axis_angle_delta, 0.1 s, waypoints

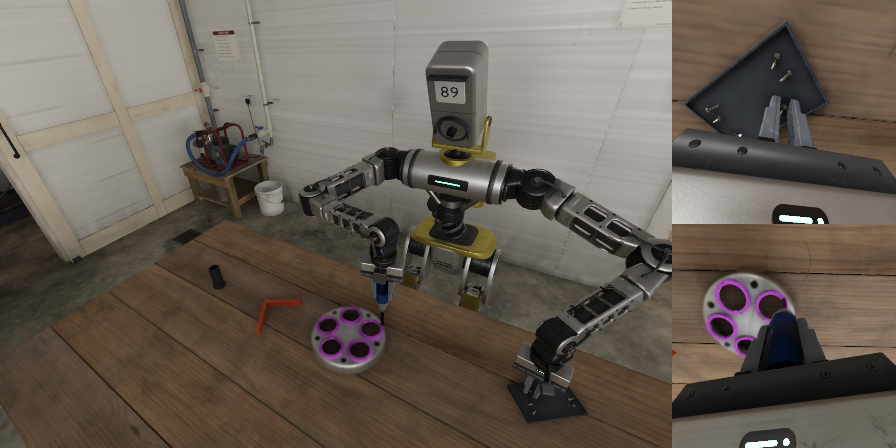R 408 -60 180, 1 0 -100, -25 97 0, 33. L 376 344 15, 0 -1 -100, -11 -99 0, 11. Base. Camera 1021 246 854, -68 -50 -54, -55 83 -7

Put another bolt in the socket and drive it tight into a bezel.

right position: 0.1 -0.2 0.0; rotation: 0.26 0.62 0.74 0.5; gripper: 2.3
left position: 0.0 0.0 0.1; rotation: 0.70 -0.03 -0.71 0.7
base: 0.0 0.0 0.0
